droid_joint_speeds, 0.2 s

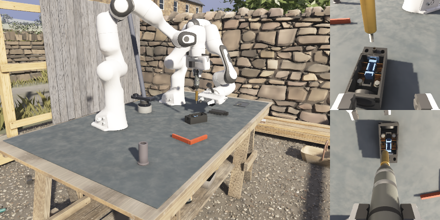R joints 20 -7 27 131 3 55 -17, 397 10 299, 2 1 -100, 88 -47 1, 31. L joints 17 23 -4 139 78 78 17, 414 105 110, -33 -90 -29, -94 35 -1, 59. Camera 1057 -1378 490, -52 81 -27, 84 54 2

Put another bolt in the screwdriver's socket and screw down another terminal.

[-0.10, 0.29, -0.09, 0.10, -0.14, -0.32, -0.12, 1.00, 0.22, 0.39, 0.07, -0.50, -0.20, -0.38, 0.19, 0.05]
